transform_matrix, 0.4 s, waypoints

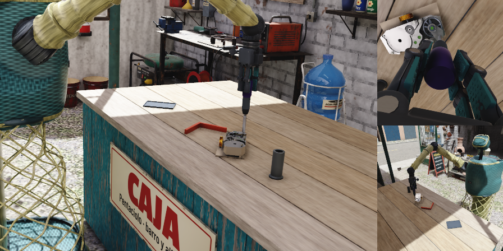R 830 -345 232, 0 -1 -100, 88 47 0, 35. Base. Camera -15 -1999 643, 33 89 -30, 94 -33 6
matrix: -0.466 0.885 0.001 0.830 0.884 0.466 -0.006 -0.345 -0.006 -0.002 -1.000 0.232; gripper: 0.035
base: 0.000 0.000 0.000

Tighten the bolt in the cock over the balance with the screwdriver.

matrix: -0.466 0.885 0.001 0.830 0.885 0.466 -0.006 -0.346 -0.006 -0.002 -1.000 0.228; gripper: 0.025
